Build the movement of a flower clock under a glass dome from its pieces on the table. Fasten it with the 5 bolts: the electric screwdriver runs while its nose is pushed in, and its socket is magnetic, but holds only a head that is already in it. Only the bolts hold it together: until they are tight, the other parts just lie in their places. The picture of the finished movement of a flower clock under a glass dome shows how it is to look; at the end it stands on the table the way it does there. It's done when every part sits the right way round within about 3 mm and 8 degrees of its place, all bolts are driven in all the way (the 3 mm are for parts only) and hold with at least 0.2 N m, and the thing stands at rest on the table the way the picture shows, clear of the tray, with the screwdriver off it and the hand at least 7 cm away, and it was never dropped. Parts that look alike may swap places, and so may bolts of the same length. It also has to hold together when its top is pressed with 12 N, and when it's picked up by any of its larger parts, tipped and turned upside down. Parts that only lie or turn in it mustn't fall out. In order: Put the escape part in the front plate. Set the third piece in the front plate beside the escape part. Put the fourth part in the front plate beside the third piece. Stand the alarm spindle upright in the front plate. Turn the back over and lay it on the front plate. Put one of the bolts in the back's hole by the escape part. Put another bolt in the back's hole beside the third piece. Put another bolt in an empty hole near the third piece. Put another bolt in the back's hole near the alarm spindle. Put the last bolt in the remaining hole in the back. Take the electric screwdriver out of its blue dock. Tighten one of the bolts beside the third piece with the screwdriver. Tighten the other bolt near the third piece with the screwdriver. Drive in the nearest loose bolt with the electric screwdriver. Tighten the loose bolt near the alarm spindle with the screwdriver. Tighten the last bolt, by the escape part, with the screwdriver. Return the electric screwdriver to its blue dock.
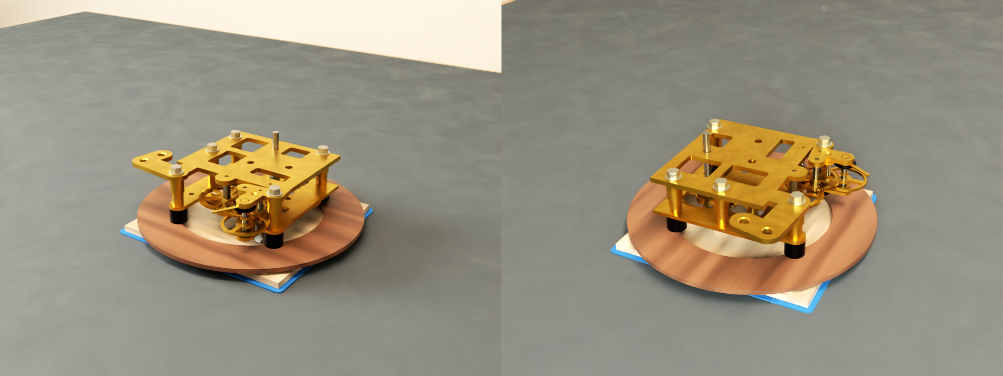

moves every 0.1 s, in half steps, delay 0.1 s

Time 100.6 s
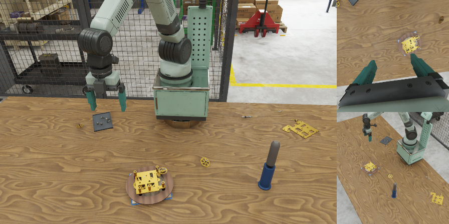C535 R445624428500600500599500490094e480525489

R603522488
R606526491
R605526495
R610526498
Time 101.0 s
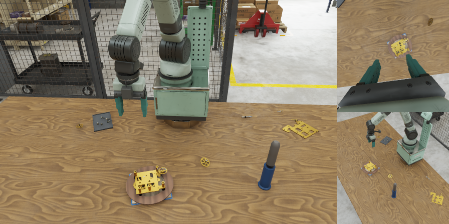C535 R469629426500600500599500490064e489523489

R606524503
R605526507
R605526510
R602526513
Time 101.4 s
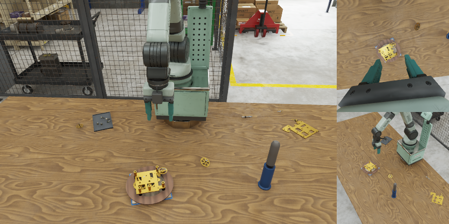C535 R492635427500600500599500490064e496523489

R605526515
R604526517
R601526520
R602528521
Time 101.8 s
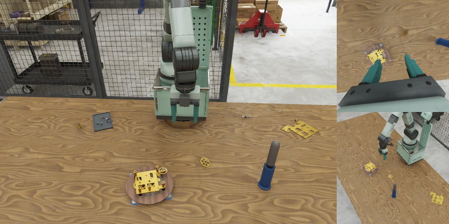C535 R514640430500600500599500490064e503523487

R601526522
R602526527
R601526531
R601526537
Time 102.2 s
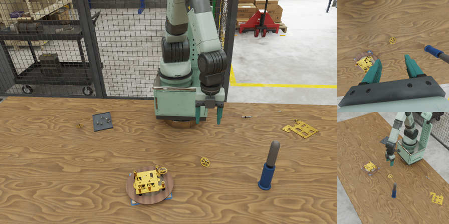C535 R532645435500600500599500490064e509525485

R601528539
R598528542
R595526542
R596528548
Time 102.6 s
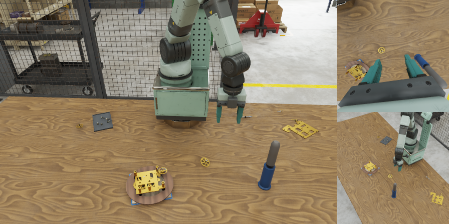C535 R555652445500600500599500490064e523528482

R593528551
R589528555
R586528558
R586528558
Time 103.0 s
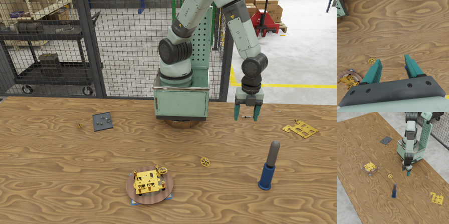C535 R574658456500600500599500489064e536532484

R584528559
R584528565
R580528564
R579528565
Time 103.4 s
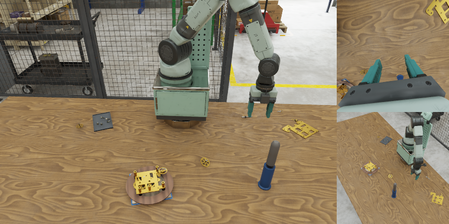C535 R590663468500600500599500490064e546536487

R577528567
R578530572
R578530575
R575530575
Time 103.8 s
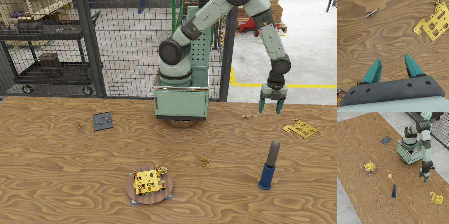C535 R608670484499600500599501490064e562544496

R572530578
R568532580e549540539
R561532581
R559534585
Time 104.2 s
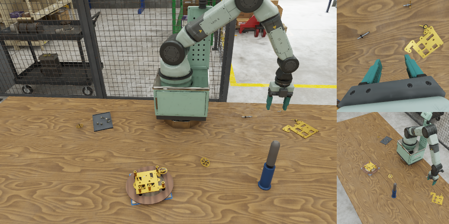C535 R622676501499600500599501489064e573553505

R555534584
R552534584
R547534578
R541532567
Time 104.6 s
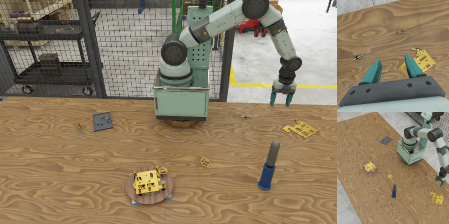C535 R632683516499600500599501490064e580560513

R532532556
R525530541
R516528527
R507524513
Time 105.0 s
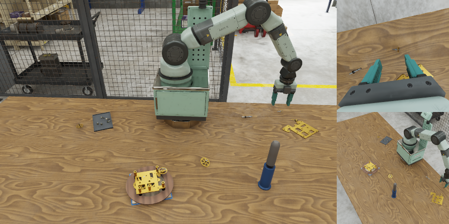C535 R638689527500600500599500490064e585568521

R501518501
R500514500
R500508500
R500504500
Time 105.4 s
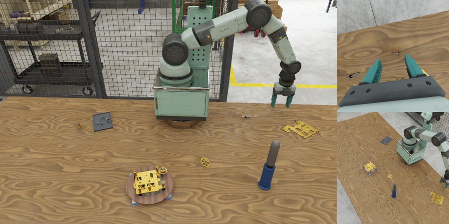C535 R639693528500600500599500490064e586571522

hold
hold
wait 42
R501500501500496500500
R501500501500492500482
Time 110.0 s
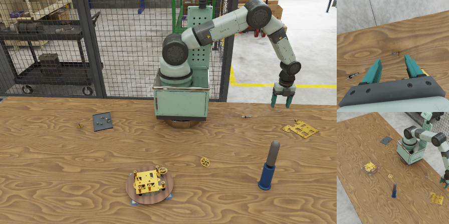C535 R639693528500600500600500490064e587572522

R500500500499488499500
R500500500499482499500
R501498501499478499500
R503500500499474499500
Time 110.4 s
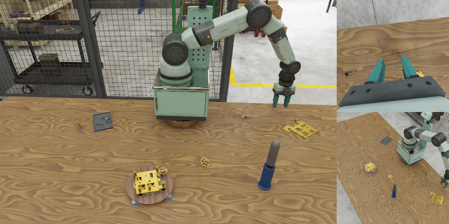C535 R639693528501600499600499503046e586572522

R501500501499468499500
R501500501499464499500
R501500501497464497500
R501500501497464497500
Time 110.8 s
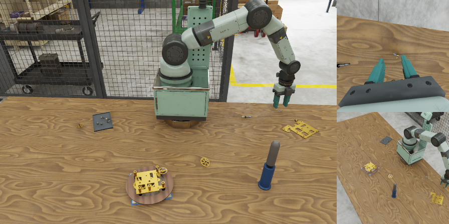C535 R639693528503600498596498527046e586572520

R501500501497462500500
R503500500497462500500
R504500501499462499500
R503500503497462497500
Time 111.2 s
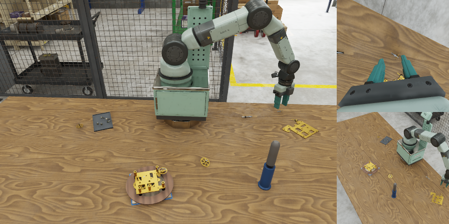C535 R640693529504600497587498549046e586572520

R501500501497462497500
R501500501499462499500
R503500500499464499500
R501502501497464497500
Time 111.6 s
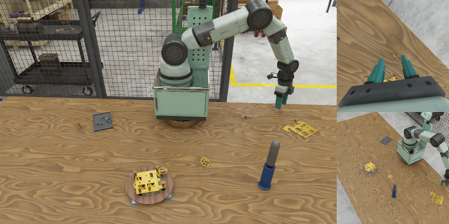C535 R640693529506600497568498573046e586572517

R501502501497464497500
R501500501497462500500e500502483
R501500501497464500500
R503500503499468499500
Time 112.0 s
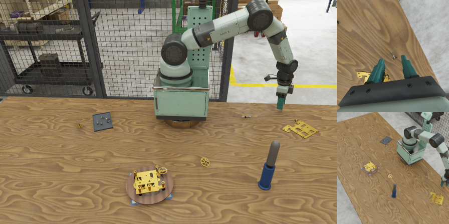C535 R641693529508600497546499589046e586572515

R501502501499470499500
R501504501499474499500
R501504501499480499500
R500504500499486499500
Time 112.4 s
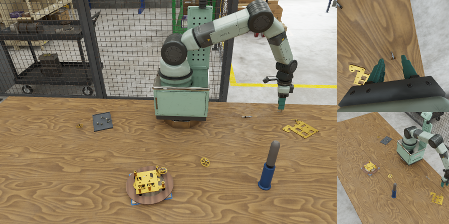C535 R641694530510600498528499596046e586573513

R500504500499490499500
R500506500500492500500
R501508501
R500508500
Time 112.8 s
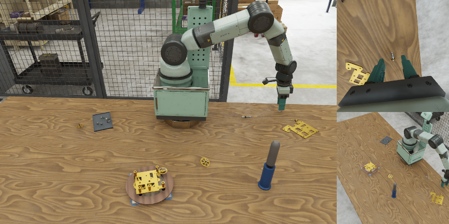C535 R641695530510599498523500597046e586573513

hold
R500502500
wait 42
R500502500500500500497
R500508500500500500496
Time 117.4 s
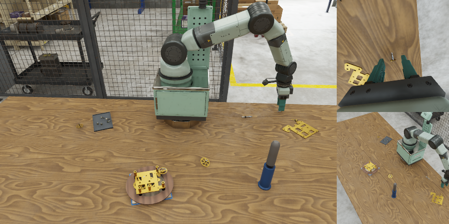C535 R641696530510599498523500597046e587574513

R500516500500500500508
R500520500500500500497
R499520499
R499516499
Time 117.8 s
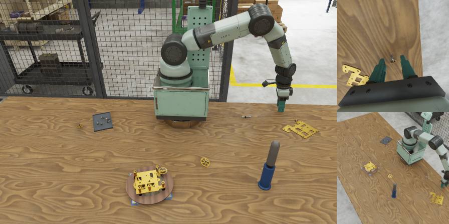C535 R641699530510599498523500597042e588576513

R501512499499500499497
R501508501
R501506501500500500497
R500506500
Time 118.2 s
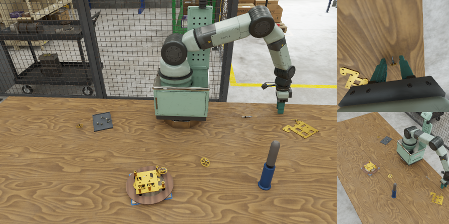C535 R641701530510599497523500597033e588578514

R500504500500500500497
hold
hold
R499500499500500500497
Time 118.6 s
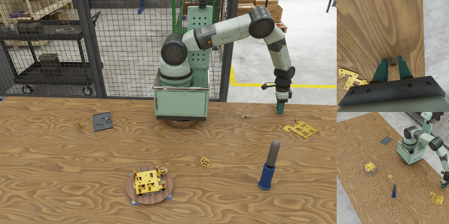C535 R641702530510599498523500597030e589579514

hold
R500500500500500500497
hold
R500500500500500500497
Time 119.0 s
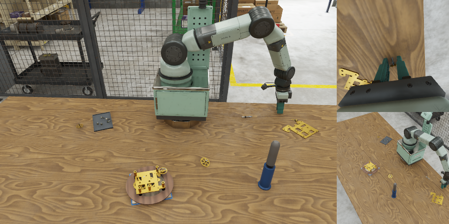C535 R641702530510599498523500597024e589578514

R500500500
R500500500500500500497
hold
R500500500500500500497
